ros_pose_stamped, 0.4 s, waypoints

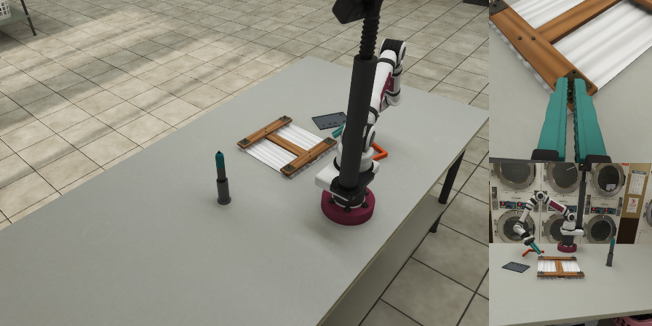R 218 -258 62, 54 60 -59, 67 -73 -13, 6. Camera -442 906 975, 55 -55 -62, -73 -68 -5
pose: {position: {x: 0.2176, y: -0.2576, z: 0.0616}, orientation: {x: -0.840, y: -0.295, z: -0.399, w: 0.220}}
gripper: {position: 0.0061}

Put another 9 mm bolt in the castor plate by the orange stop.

pose: {position: {x: 0.2177, y: -0.2575, z: 0.0507}, orientation: {x: -0.840, y: -0.299, z: -0.398, w: 0.216}}
gripper: {position: 0.0003}
